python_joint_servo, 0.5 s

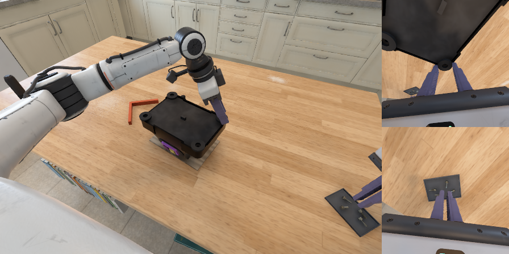R joints 67 48 -72 84 75 -88 94, 514 -309 55, -1 0 -100, 87 50 0, 9. L joints 69 35 -63 83 79 -78 -19, 584 123 144, 20 -37 -91, 88 48 0, 39. Torso joints 347. Base. Head 25 47. Camera 142 33 556, 62 29 -73, 42 -91 0
right.servo_j([1.161, 0.840, -1.265, 1.466, 1.305, -1.536, 1.633])
right.gripper.move(0.009)
left.servo_j([1.201, 0.604, -1.098, 1.444, 1.378, -1.364, -0.339])
left.gripper.move(0.039)
torso.move(0.347)
base.move(0.000, 0.000, 0.000)
head.move(0.435, 0.821)

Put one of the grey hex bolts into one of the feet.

right.servo_j([1.107, 0.819, -1.280, 1.471, 1.268, -1.484, 1.664])
left.servo_j([1.200, 0.604, -1.099, 1.444, 1.377, -1.364, -0.338])
left.gripper.move(0.000)
